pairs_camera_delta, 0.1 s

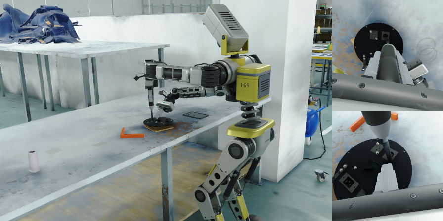R -60 41 2087, -56 73 -40, -71 -18 68, 0. L -89 -70 2037, 4 96 28, 13 -28 95, 30. Base. Camera 649, -3 -96 -27

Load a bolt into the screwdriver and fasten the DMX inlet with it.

R: position x=+1 y=+3 z=+1 rotation rx=+0.0 ry=+0.1 rz=-0.3 grip=+1 | L: position x=+0 y=+5 z=+1 rotation rx=+0.1 ry=+0.1 rz=-0.2 grip=-10 | base forward=+0 left=+0 turn_left=+0.0
